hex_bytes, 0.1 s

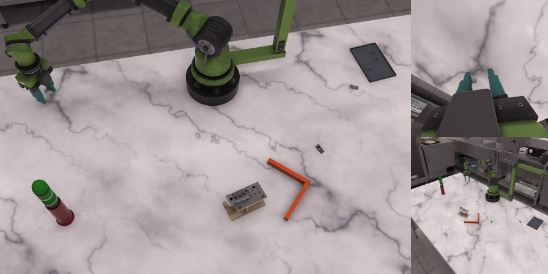R -497 1067 779, 1 100 -1, -44 0 -90, 39. Camera 1096, 0 86 50, 100 0 0

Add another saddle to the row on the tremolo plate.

7DE7FF81380080080095B
